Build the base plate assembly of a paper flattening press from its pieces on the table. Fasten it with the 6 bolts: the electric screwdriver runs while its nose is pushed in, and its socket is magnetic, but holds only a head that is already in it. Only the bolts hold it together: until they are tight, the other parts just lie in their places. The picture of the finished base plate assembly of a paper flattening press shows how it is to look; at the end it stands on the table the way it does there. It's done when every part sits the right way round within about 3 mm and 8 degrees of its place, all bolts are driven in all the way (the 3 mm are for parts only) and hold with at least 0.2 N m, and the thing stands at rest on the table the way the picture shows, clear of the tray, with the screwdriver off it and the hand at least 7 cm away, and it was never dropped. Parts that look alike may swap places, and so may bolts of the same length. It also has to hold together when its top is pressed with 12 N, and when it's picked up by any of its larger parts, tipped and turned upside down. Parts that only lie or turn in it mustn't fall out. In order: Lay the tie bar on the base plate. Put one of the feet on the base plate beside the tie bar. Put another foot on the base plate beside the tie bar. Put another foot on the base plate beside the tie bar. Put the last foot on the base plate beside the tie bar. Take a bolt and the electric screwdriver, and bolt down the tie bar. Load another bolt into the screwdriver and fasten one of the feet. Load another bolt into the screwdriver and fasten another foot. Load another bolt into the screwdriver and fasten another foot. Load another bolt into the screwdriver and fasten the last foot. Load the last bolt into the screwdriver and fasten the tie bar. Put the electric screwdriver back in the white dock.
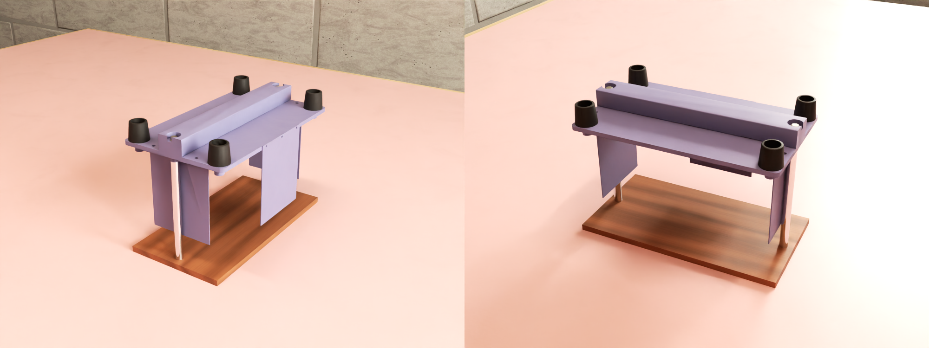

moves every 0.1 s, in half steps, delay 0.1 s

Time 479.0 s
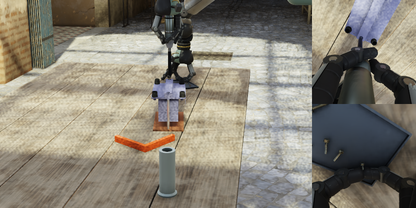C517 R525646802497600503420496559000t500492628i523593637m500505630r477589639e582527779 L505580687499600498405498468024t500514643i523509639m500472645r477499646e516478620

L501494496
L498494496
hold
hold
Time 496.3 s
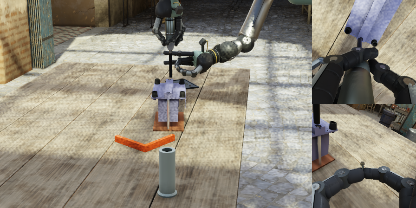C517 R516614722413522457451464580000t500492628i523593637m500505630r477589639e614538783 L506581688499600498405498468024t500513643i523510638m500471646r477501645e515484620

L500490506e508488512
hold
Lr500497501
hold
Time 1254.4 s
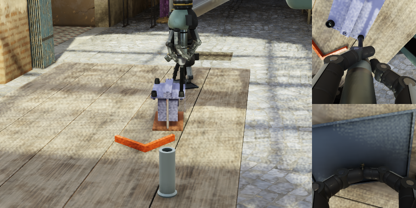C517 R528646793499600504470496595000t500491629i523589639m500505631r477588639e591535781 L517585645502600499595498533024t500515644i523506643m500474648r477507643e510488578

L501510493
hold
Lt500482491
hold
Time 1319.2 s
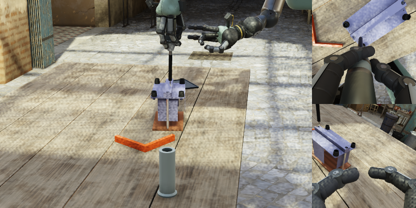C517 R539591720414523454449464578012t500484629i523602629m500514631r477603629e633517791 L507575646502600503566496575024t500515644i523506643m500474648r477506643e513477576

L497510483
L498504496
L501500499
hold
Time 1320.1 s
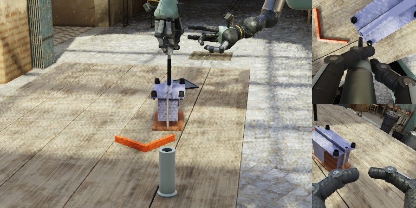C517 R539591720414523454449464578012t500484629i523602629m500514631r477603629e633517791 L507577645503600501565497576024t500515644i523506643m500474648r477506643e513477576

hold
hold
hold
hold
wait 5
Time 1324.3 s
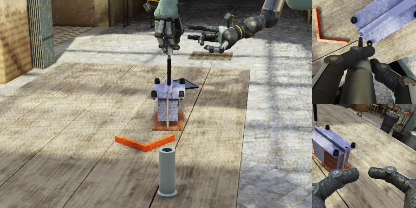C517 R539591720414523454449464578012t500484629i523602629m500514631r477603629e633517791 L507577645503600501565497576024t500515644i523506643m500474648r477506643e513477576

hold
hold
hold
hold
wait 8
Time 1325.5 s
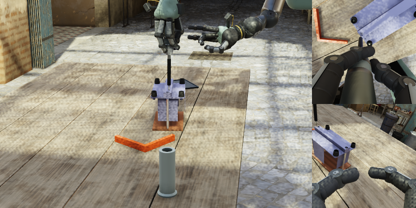C517 R539591720414523454449464578012t500484629i523602629m500514631r477603629e633517791 L507577645503600501565497576024t500515644i523506643m500474648r477506643e513477576

hold
hold
hold
hold
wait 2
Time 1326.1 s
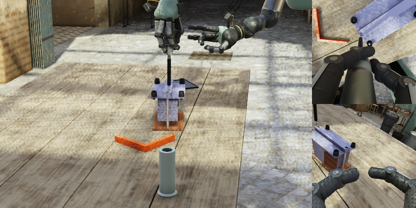C517 R539591720414523454449464578012t500484629i523602629m500514631r477603629e633517791 L507577645503600501565497576024t500515644i523506643m500474648r477506643e513477576

hold
hold
hold
hold
hold
hold
Li500499500
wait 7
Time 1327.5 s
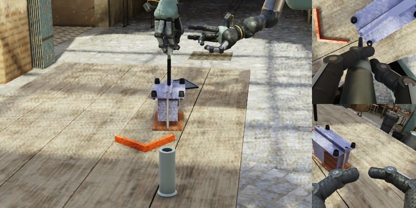C517 R539591720414523454449464578012t500484629i523602629m500514631r477603629e633517791 L507577645503600501565497576024t500515644i523506643m500474648r477506643e513477576

hold
hold
hold
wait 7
L500498500
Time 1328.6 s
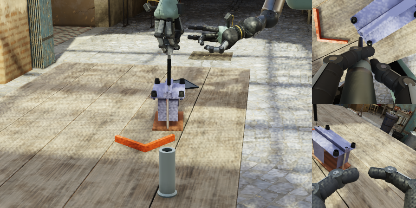C517 R539591720414523454449464578012t500484629i523602629m500514631r477603629e633517791 L507577645503600501565497576024t500515644i523506643m500474648r477506643e513477576

L496502504
L497504506
L500504503
L500502500i500500501
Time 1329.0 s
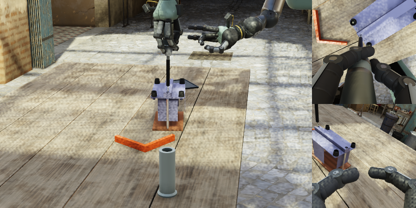C517 R539591720414523454449464578012t500484629i523602629m500514631r477603629e633517791 L506578646503600501566497575024t500515644i523506643m500474648r477506643e512478578

L501500499
L501500499
hold
Li500500499
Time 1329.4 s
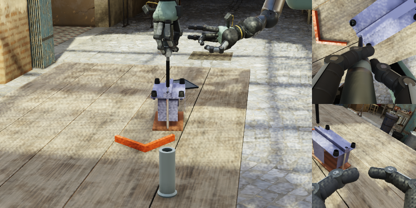C517 R539591720414523454449464578012t500484629i523602629m500514631r477603629e633517791 L506579646503600501566497576024t500515644i523506643m500474648r477506643e512479578

L503496497
hold
hold
Li500500501
hold
hold
hold
Li500501499
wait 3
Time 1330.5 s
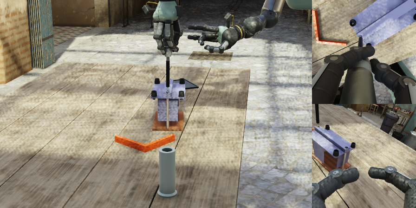C517 R539591720414523454449464578012t500484629i523602629m500514631r477603629e633517791 L506579646503600501565497576024t500515644i523506643m500474648r477506643e512479578

hold
hold
hold
hold
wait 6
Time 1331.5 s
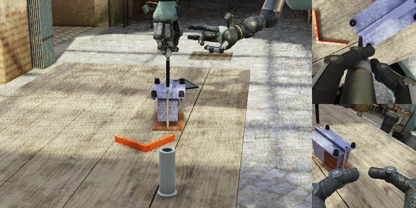C517 R539591720414523454449464578012t500484629i523602629m500514631r477603629e633517791 L506579646503600501565497576024t500515644i523506643m500474648r477506643e512479578

hold
hold
L501498496
L501500496
L501500496
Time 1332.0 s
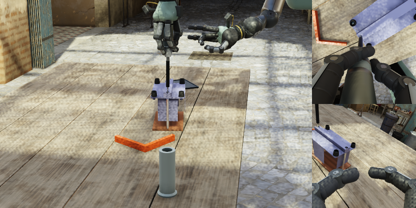C517 R539591720414523454449464578012t500484629i523602629m500514631r477603629e633517791 L506579646503600501565497576024t500515644i523506643m500474648r477506643e512479578

hold
L503502497
L503504497
L503504497t500483492
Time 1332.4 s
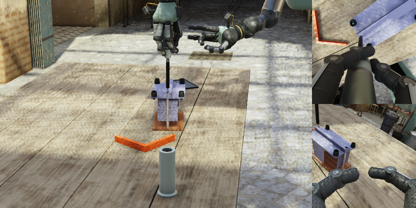C517 R539591720414523454449464578012t500484629i523602629m500514631r477603629e633517791 L506580646503600501565497576024t500515644i523506643m500474648r477506643e512479578

L501502496
L501502499
L501502499
hold
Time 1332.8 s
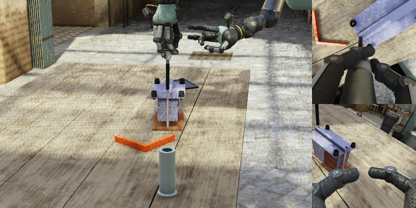C517 R539591720414523454449464578012t500484629i523602629m500514631r477603629e633517791 L506582646503600501565497576024t500515644i523506643m500474648r477507643e512480578

L503500497
L503504497
L501506499
L501506499
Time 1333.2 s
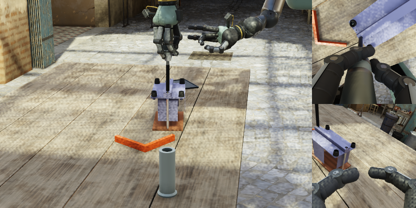C517 R539591720414523454449464578012t500484629i523602629m500514631r477603629e633517791 L506583646503600501565497576024t500515644i523506643m500474648r477507643e512481578

L501504496
L503496497
L501496499
hold
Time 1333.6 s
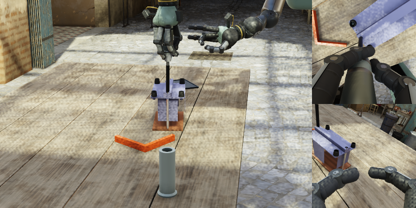C517 R539591720414523454449464578012t500484629i523602629m500514631r477603629e633518791 L506583646503600501565497576024t500515644i523506643m500474648r477507643e512481578

hold
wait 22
L503498497
L503502497
L504506496
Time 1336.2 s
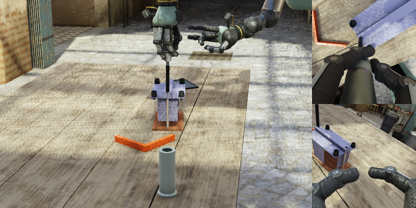C517 R539591720414523454449464578012t500484629i523602629m500514631r477603629e633517791 L506583646503600501565498576024t500515644i523506643m500474648r477507643e512481578

L504510496
hold
hold
L504506496
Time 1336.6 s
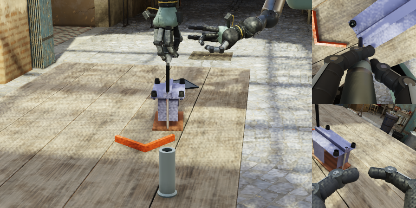C517 R539591720414523454449464578012t500484629i523602629m500514631r477603629e633518791 L506584646502600501565498576024t500515644i523506643m500474648r477507643e512481578

L504508496
hold
L501506496500500500500
L503506497
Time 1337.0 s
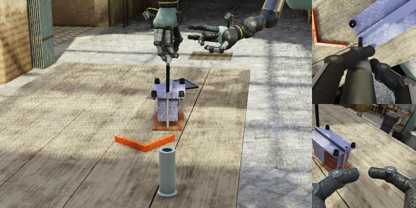C517 R539591720414523454449464578012t500484629i523602629m500514631r477603629e633518791 L506584646502600501566498576024t500515644i523506643m500474648r477507643e512482578

L503508497
hold
hold
hold
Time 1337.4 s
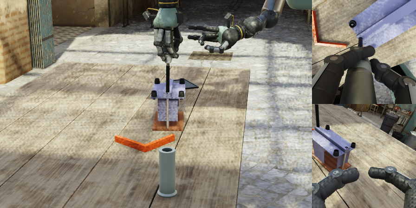C517 R539591720414523454449464578012t500484629i523602629m500514631r477603629e633518791 L506584646502600501565498576024t500515644i523506643m500474648r477507643e511482578

hold
L503508494
hold
hold
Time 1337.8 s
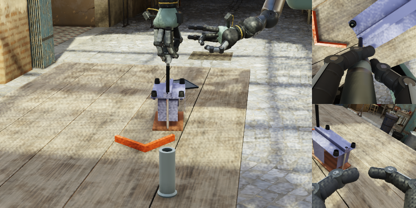C517 R539591720414523454449464578012t500484629i523602629m500514631r477603629e633518791 L506584646502600501565498576024t500515644i523506643m500474648r477507643e511482578

L503508497
hold
hold
hold
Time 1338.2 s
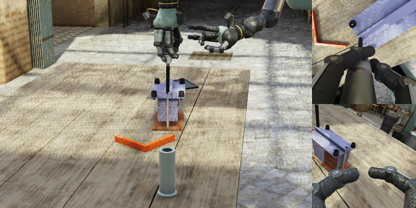C517 R539591720414523454449464578012t500484629i523602629m500514631r477603629e633518791 L506584646502600501565498576024t500515644i523506643m500474648r477507643e511482578

hold
L503508494
hold
hold
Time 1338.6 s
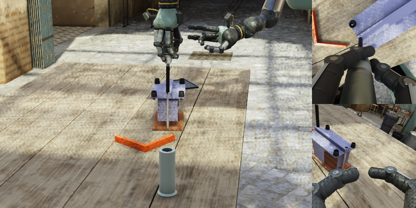C517 R539591720414523454449464578012t500484629i523602629m500514631r477603629e633518791 L506585646502600501565498576024t500515644i523506643m500474648r477507643e511482578

L503508497
hold
hold
hold
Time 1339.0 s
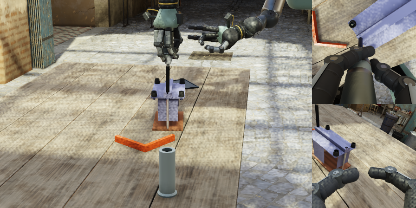C517 R539591720414523454449464578012t500484629i523602629m500514631r477603629e633518791 L506585646502600501565498576024t500515644i523506643m500474648r477507643e511482578

L503508494
hold
hold
L503508497
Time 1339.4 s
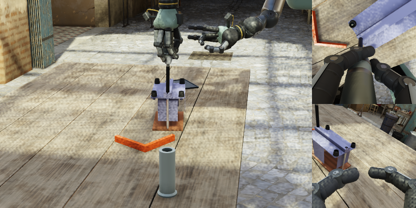C517 R539591720414523454449464578012t500484629i523602629m500514631r477603629e633518791 L506585646502600501566498576024t500515644i523506643m500474648r477507643e511482578

Le489594479
hold
hold
Lt500480490i500503498m500523494r500503498
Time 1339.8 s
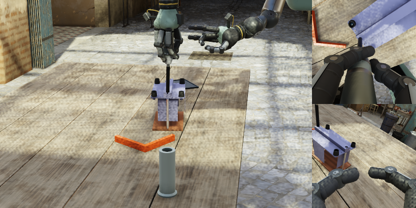C517 R539591720414523454449464578012t500484629i523602629m500514631r477603629e633518791 L506585646502600501566498576024t500515644i523506643m500474648r477507643e510493575

hold
hold
Lm500524493r500502499
L501508493
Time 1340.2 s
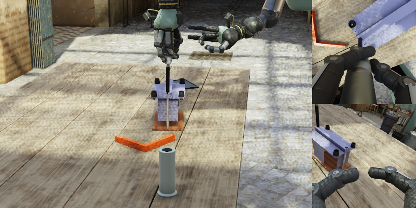C517 R539591720414523454449464578012t500484629i523602629m500514631r477603629e633518791 L506585646502600501566498575024t500515644i523507642m500473649r477507642e510493576

L503510494i500502499
hold
Lr500501499
L501508496
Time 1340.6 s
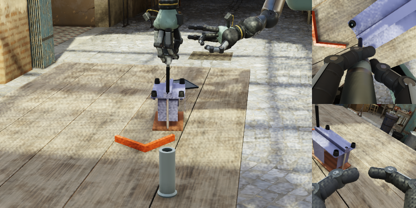C517 R539591720414523454449464578012t500484629i523602629m500514631r477603629e633518791 L506585646502600501566498575024t500515644i523507642m500473649r477507642e510494575

hold
hold
L503508494i500501499
Lr500501500
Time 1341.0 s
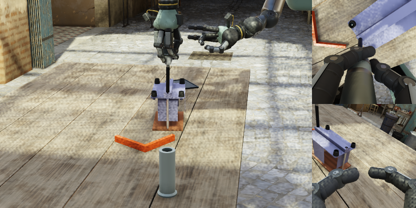C517 R539591720414523454449464578012t500484629i523602629m500514631r477603629e633518791 L506585646502600501566498575024t500515644i523507642m500473649r477507642e510494575

hold
Li500501500
L501510496
Lr500502499
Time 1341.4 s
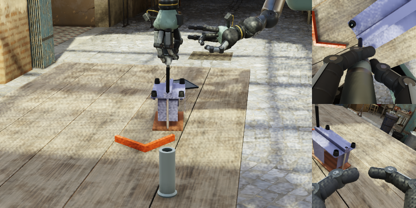C517 R539591720414523454449464578012t500484629i523602629m500514631r477603629e633518791 L506586646502600502566498575024t500515644i523506642m500473649r477507642e510494575

L503508494
Lm500525492
hold
hold
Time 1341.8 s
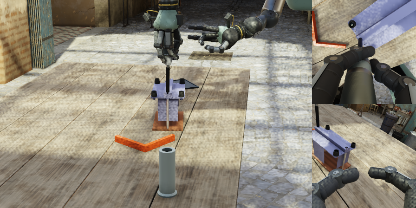C517 R539591720414523454449464578012t500484629i523602629m500514631r477603629e633518791 L506586646502600501566498575024t500515644i523506643m500473649r477507642e510494575

L503510494i500502499r500500501
Lr500501500
L503508494
hold
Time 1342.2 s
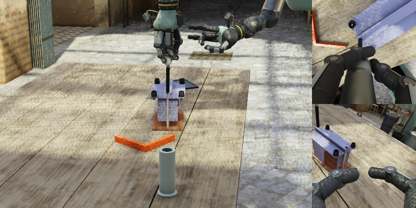C517 R539591720414523454449464578012t500484629i523602629m500514631r477603629e633518791 L506586646502600502566498575024t500515644i523507643m500473649r477507643e510494575

hold
hold
Li500501500
Lr500502499
hold
Li500501499
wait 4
L501506496
L501502496e500490506
L501500496e500482506
L501498496e500482506
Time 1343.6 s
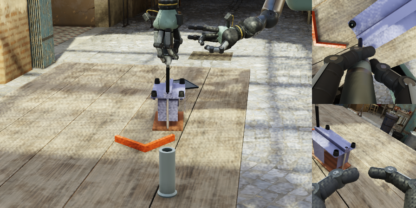C517 R539591720414523454449464578012t500484629i523602629m500514631r477603629e633518791 L506585646502600501566497575024t500515644i523507642m500473649r477507643e510492576

L501496496e500482506
L501498496i500500501e500482506
L501498496
L501496496e503484506
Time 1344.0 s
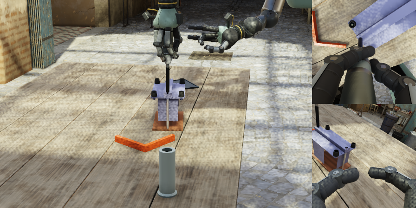C517 R539591720414523454449464578012t500484629i523602629m500514631r477603629e633517790 L506585646502600501566497575024t500515644i523506643m500473649r477507643e510488576

L501494496i500501499e505480507
Le503480508
L500492497e502480510
Le502480510
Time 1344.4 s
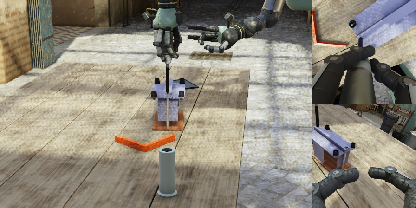C517 R539591720414523454449464578012t500484629i523602629m500514631r477603629e633517791 L506584646503600502566497575024t500515644i523506643m500473649r477507643e511484577

L501492496
hold
L501492496
L501488499
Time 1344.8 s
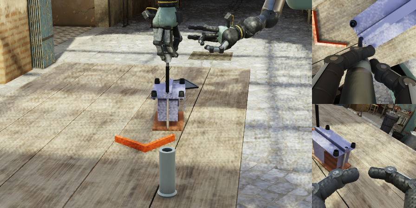C517 R539591720414523454449464578012t500484629i523602629m500514631r477603629e633517791 L506583645502600501565498576024t500515644i523506643m500473649r477507643e512482577

L504488498
L505488494
L505488491
L505488491
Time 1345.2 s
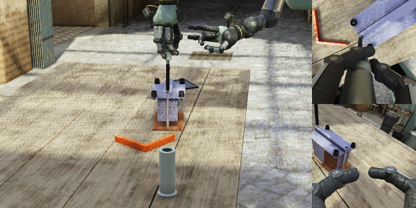C517 R539591720414523454449464578012t500484629i523602629m500514631r477603629e633517791 L506581645502600501566498576024t500515644i523506643m500473649r477507643e512481576

L505490491
L504494493
hold
hold
